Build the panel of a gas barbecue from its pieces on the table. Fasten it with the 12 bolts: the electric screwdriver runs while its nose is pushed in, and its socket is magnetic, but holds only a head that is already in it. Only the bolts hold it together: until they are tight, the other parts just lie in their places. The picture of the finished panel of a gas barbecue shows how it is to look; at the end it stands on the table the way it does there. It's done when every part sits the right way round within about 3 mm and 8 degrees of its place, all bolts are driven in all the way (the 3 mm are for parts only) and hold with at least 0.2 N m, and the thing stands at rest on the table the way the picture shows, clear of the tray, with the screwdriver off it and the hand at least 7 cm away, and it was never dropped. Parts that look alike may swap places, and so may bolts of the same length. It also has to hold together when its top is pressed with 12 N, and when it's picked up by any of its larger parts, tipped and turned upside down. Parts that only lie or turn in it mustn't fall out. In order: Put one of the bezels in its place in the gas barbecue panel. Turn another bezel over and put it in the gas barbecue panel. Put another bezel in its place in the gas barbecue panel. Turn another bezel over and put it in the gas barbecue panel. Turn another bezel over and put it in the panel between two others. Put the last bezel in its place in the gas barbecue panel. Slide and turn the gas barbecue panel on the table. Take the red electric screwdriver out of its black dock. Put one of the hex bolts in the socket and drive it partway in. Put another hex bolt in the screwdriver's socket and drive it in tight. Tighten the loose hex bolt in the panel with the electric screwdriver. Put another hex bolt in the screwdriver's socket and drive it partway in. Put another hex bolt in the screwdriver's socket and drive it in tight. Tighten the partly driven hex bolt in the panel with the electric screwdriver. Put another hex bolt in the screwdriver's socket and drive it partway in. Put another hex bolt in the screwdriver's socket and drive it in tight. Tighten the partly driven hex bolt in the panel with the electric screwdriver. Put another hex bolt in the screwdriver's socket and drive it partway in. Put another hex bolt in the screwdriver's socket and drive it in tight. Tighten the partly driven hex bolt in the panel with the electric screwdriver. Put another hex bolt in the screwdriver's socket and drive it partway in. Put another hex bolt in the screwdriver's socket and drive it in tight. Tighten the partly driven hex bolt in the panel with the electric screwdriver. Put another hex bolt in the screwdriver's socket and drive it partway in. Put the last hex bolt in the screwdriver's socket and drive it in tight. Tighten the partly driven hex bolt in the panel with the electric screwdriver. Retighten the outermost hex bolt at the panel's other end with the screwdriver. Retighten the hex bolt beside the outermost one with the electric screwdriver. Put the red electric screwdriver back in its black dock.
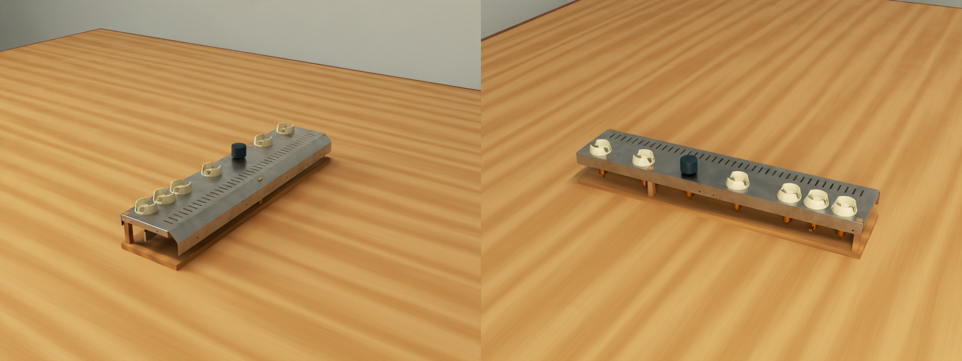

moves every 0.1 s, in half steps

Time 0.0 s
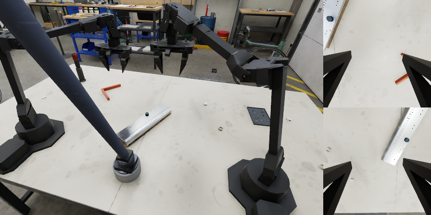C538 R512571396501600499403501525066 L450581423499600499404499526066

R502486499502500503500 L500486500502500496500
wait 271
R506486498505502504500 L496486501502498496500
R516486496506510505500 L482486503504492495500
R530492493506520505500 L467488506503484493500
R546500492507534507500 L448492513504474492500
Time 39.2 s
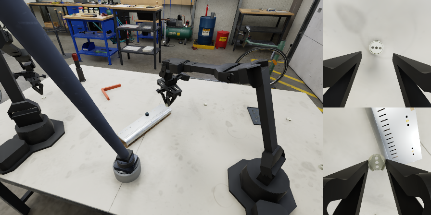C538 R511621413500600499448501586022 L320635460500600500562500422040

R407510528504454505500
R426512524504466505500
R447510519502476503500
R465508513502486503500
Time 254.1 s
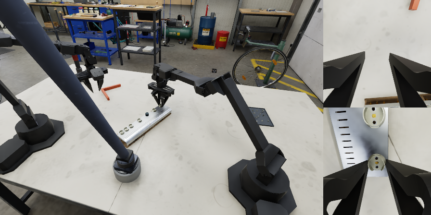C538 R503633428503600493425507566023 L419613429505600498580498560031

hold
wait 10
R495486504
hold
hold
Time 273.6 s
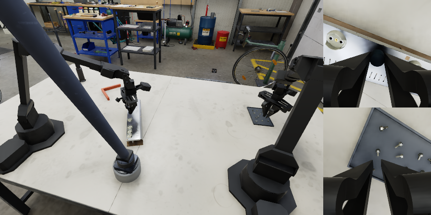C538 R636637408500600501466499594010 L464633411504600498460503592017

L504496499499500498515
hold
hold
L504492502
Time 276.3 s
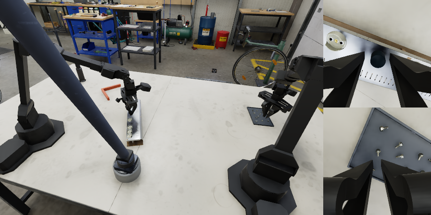C538 R636637408500600501466499594010 L464633411504600498460504592032

hold
hold
hold
hold
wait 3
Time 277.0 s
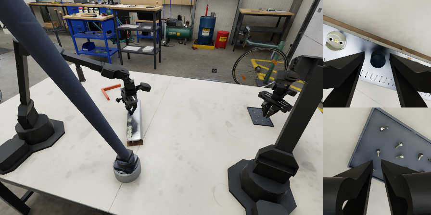C538 R636637408500600501466499594010 L464633411504600498460504592032

hold
hold
hold
hold
hold
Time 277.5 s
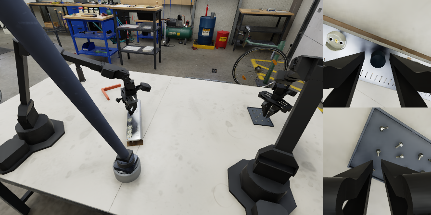C538 R636637408500600501466499594010 L464633411504600498460504592032

hold
hold
hold
hold
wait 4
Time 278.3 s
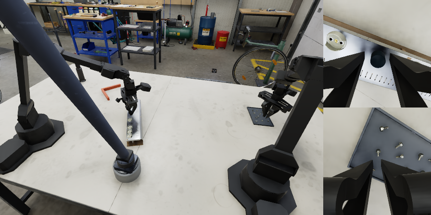C538 R636637408500600501466499594010 L464633411504600498460504592032

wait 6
L505490504
L510478503501500494500
L514466502503500493500
L514458502503500490500
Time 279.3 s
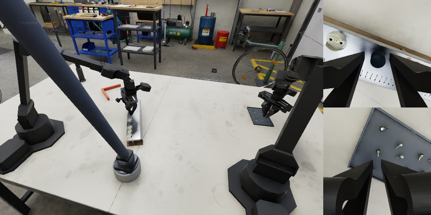C538 R636637408500600501466499594010 L464633411504600498460504592032

L511452505
L500448510503498493500
L487444519503494493534
L472442537503490493500
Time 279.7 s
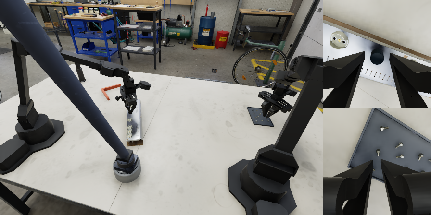C538 R636637408500600501466499594010 L463630412504600498460504592033

L459438552504484492500
L442440566503480493500
L428440579504476492500
L420442587504472492500
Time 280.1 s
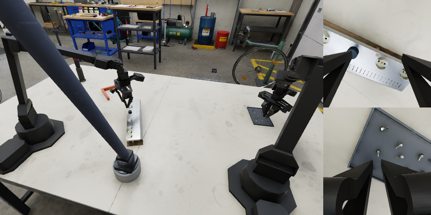C538 R636637408500600501466499594010 L455624420505600499452504587066

L412442593505470494500
L410444594505470494500
L409446593505470494500
L406446592505470494500
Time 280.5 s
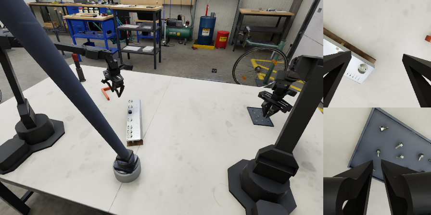C538 R636637408500600501466499594010 L441618435507600501438503578066

L406444592505470494500
L406442595506470495500
L408440598508470494500
L411436599510470493500
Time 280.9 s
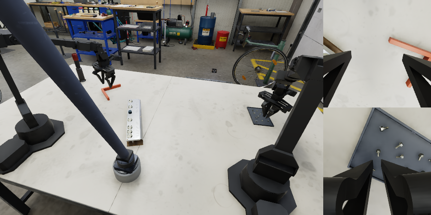C538 R636637408500600501466499594010 L426613450507600503426503567066

L412436597510470493500
L412442597508470494500
L412448597508470497500
L412452597506470498500
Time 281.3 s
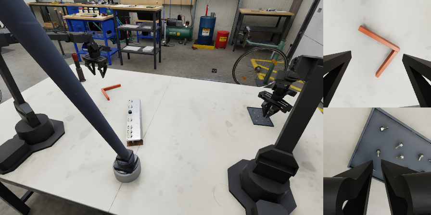C538 R636637408500600501466499594010 L412606465507599507416503554066

L411456596506470498500
L410452594506470498500
L406450595506470498500
L404448596506470498500
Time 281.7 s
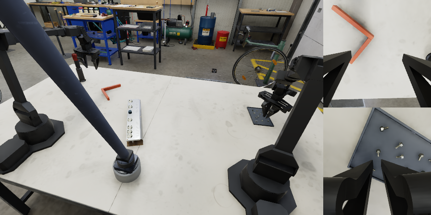C538 R636637408500600501466499594010 L398601480506599510408502539066

L404448596506470498500
L406448595507470500500
L406448592507470500500
L405450593507470500500
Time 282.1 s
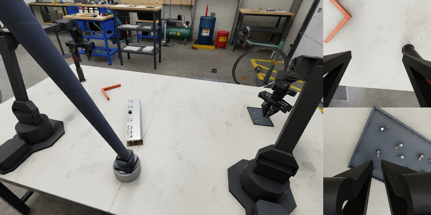C538 R636637408500600501466499594010 L384595495505599512403502523066

L405454593507470500500
L403460592507474500500
L409466585506478501500
L419472576506484501500
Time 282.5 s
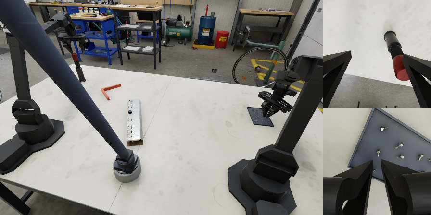C538 R636637408500600501466499594010 L369591509503599515400502509066

L431478565
L449484552506494501500
L465488537504498499500
L479488522
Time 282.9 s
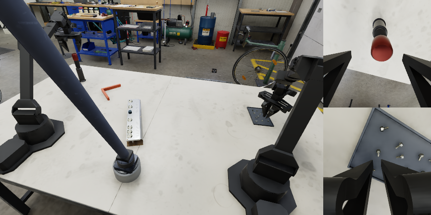C538 R636637408500600501466499594010 L360590518502599515400501504066

hold
hold
hold
hold
hold
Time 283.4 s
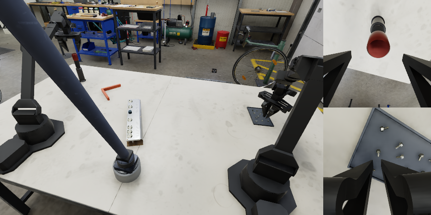C538 R636637408500600501466499594010 L359591520502599515400501504066

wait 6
L500488500503500500500
L500496500500500500500
L499504498498500501500
L497514500497500500500
L496524498496500501500
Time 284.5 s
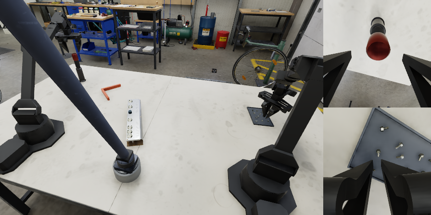C538 R636637408500600501466499594010 L359592520502599513400501504066

L494540499493500500500
L493552497490500500482
L493560497490500500500
L492562499492500499500
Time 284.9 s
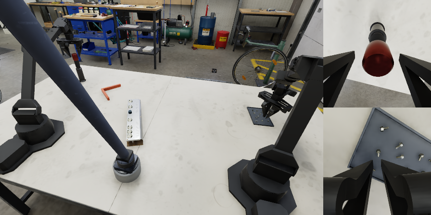C538 R636637408500600501466499594010 L359600519502600508400502504057

L493558500494500499500
L494550502497500500500
L498538501
L501524502500500500500
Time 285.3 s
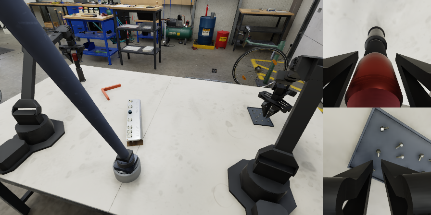C538 R636637408500600501466499594010 L358611519502600503400502504048

L501512502
L501502502
hold
hold
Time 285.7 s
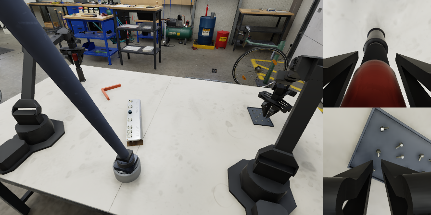C538 R636637408500600501466499594010 L358614519502600502400502504048

hold
hold
L502490503503500500460
L502490503503500500460
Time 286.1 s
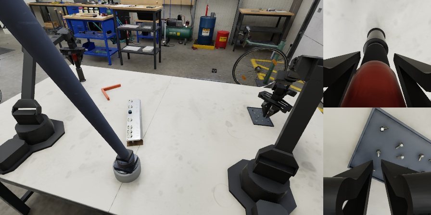C538 R636637408500600501466499594010 L358614519502600502400502504038

L502490503503500500460
L500488503503500500490
L497488502503500500490
L497488502503500500490
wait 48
R501496504
R497506507502502499500
R497512507503504500500
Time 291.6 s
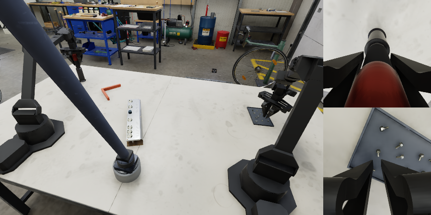C538 R636637408501600501467499594010 L358614519502600502400502504034

R495516506
R496514505
R496510505
hold
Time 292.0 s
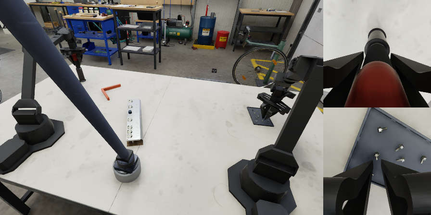C538 R635640408500600501468499595010 L358614519502600502400502504034

hold
R498498504
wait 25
R501498504
R502504503502502499500
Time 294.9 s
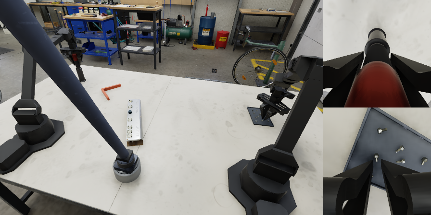C538 R635641408500600501468499595010 L358614519502600502400502504034

R504510502502504499500
R506514501502506499500
R504514499
R504510499502504499500
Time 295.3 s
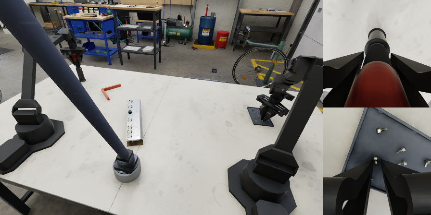C538 R635643408500600501469499595010 L358614519502600502400502504034

hold
R506504501
L497488502
hold
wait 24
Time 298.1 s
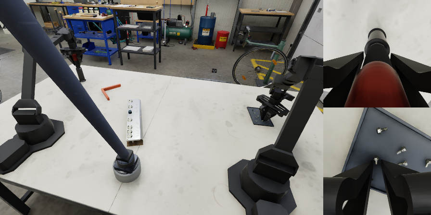C538 R635643408500600501470499595010 L358614519502600502400502504034

R504502502
R505494506503502498500
R504488509503500498490
hold
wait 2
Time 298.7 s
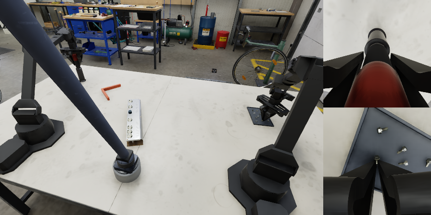C538 R635643408500600501470499595002 L358614519502600502400502504034

hold
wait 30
R504486509 L497486502
R505478511505500496500 L498478504506500501500
R505470514506500495500 L499468506
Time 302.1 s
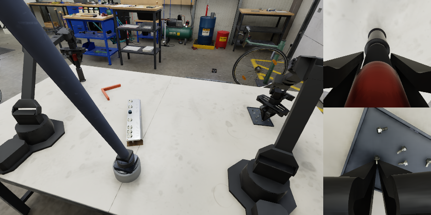C538 R635643408500600501470499595002 L358614519502600502400502504034

R505462514 L499456506507500500500
R503454515508500497500 L501440504508500501500
R491450511509500499500 L500412500513500501500
R477448509510500503500 L500386493518500502500
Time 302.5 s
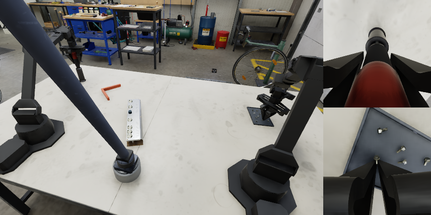C538 R635641408500600501470499595002 L358611519502600502400502504034

R453448509510498507500 L503364488523500501500
R430452506509498513500 L509346481526500501500
R404454507511498519500 L519346469524496500500
R386456506512500523500 L535362455522494499500
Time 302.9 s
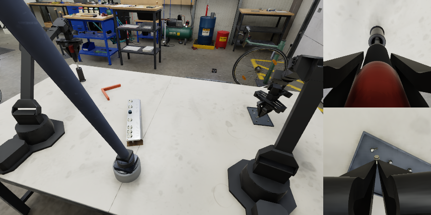C538 R626636409493600504470494595002 L359598516502600507400502503034

R370460505513502528500 L551384444519490496500
R362464503511502532500 L569408431515488494500
R357466500509502533500 L595432417511486492500
R357464497509500533500 L602448409510484493500
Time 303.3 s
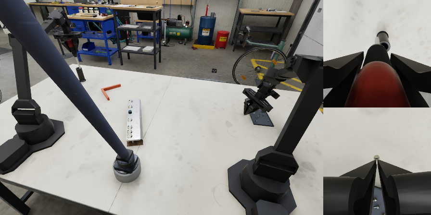C538 R606633409477597508473486595002 L367588507503599511400504495034

R357462497507502534500 L599458404507480493500
R359462496505502534500 L596462404506478491500
R360462494503502535500 L596464404506478491500
R360464494503500535500 L599464404506478491500
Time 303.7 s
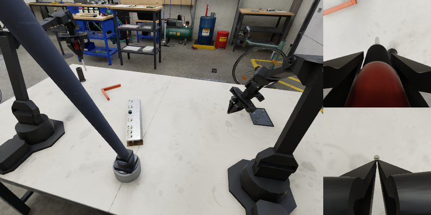C538 R583630408460591509477481595002 L382586493505599510402507482034

R360462497502500533500 L599464404504478492500
R361462499500502534500 L598464403503480490500
R362468500496502535500 L595466402503480490500
R362474500493502535500 L595466402503478490500
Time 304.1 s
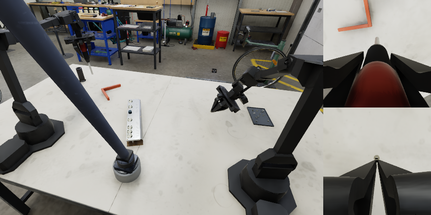C538 R562626408444582507481478596002 L397585478507599509405509469034

R362476503490502534500 L595470402501478492500
R359472506490502534500 L598472403501478492500
R359466510493502535500 L596474404501480492500
R359464510493502535500 L593474403500480493500
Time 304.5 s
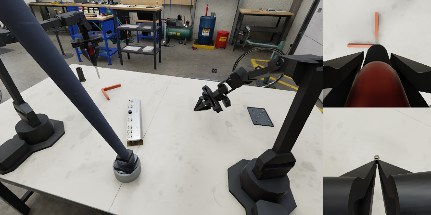C538 R540623407430571502485482597002 L413584463508599507411510455034

R360464507490502534500 L592472405499480491500
R360464504487502534500 L590470403499480491500
R356462502485500533500 L591466400499480491500
R355462501483500532500 L592466399499480491500
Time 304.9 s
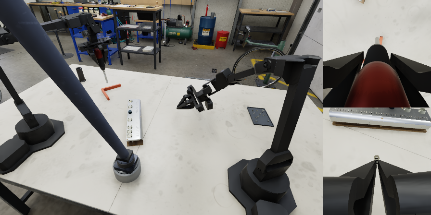C538 R519620407419558498488487598002 L428584448510599504418510443034

R355462501483498532500 L594470401497480492500
R360464500483498532500 L594476405496480495500
R368468501484500529500 L595482407495480496500
R376472503484500526500 L599488404493478497500
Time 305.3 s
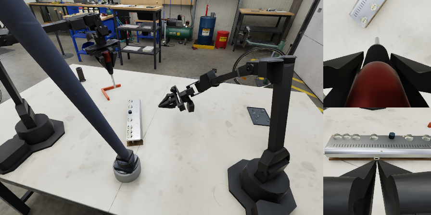C538 R497617406411544492488495599002 L442582432510599502426509433034

R388476502486500522500 L599484404495480496500
R400480501490500517500 L597482406495480496500
R417484501494502512500 L595478409495480496500
R435488502499502508500 L591476415495480496500
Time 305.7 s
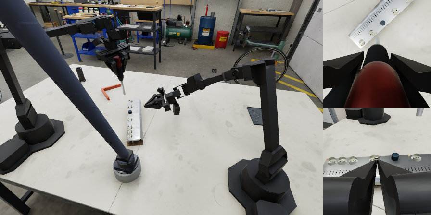C538 R481616405407536488488502599002 L457582417509600499436506423034

R454490504 L582476422496482495500
R467490506 L570480433496486495500
L554482449496490495500
L539482465
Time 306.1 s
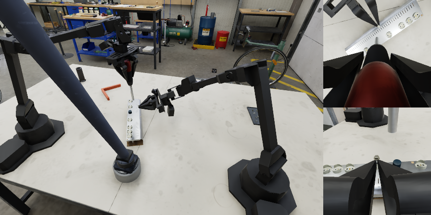C538 R476617405407535488488503599002 L468582406509600498444503418034

L523482481499496496500
hold
hold
hold
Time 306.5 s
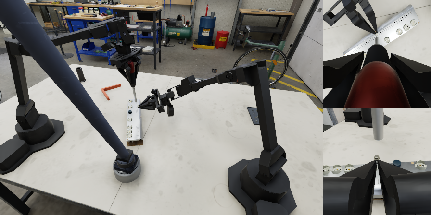C538 R476617405407535488489503599002 L471582404509600497445502417034

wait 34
R494476505
R494464505506500505500
R492454503
R490448503
R488446504
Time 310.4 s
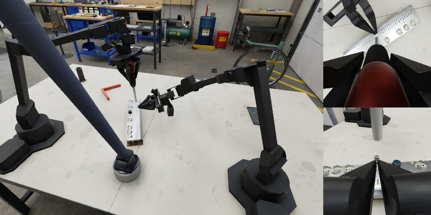C538 R476617405407535488489503599002 L471582404509600497445503417034

R488444504
R490446503
hold
hold
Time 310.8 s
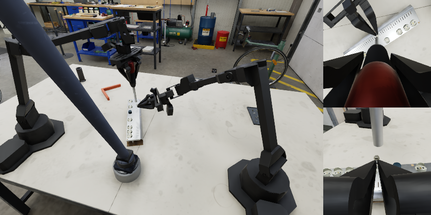C538 R475616405407535488489504599002 L471582404509600497445503417034

hold
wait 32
L502482499
R494454505 L500478500501500494500
R491450504 L499474498
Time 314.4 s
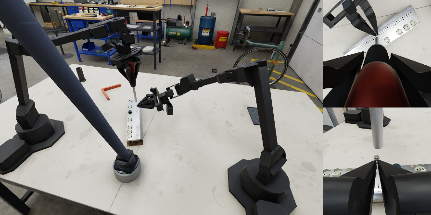C538 R475615405407535488489503599002 L471582403509600497445502417034

R487446507506498505500 L500472500501500492500
R487442507
R489440505507498507500 L500474500
R492442503
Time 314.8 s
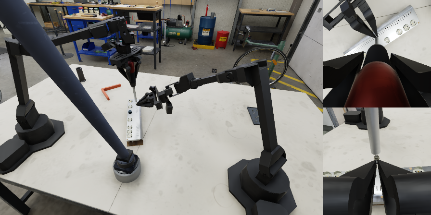C538 R474614406407535488488504599002 L471581403509600497445503417034

R494442502
R494440502
R494442502 L497474500501500494500
L497476500501502494500
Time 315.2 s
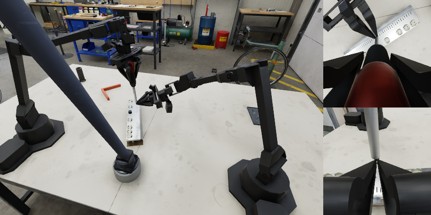C538 R474612406407535488488504599002 L471581404509600497445503417034

L497476500503512493500
L500476497504526492500
R495448504509500509500 L502476499506534491500
R494448505 L503476500506538491500
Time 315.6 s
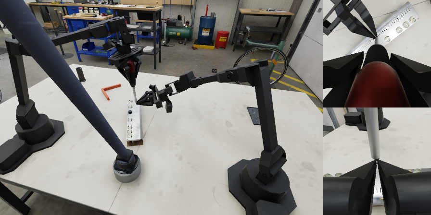C538 R474612406407535487488504599002 L471581403509600497436503423034

L504476502507538490500
R495448506 L502476503509538491500
L500476503507538493500
L498476501507538493500
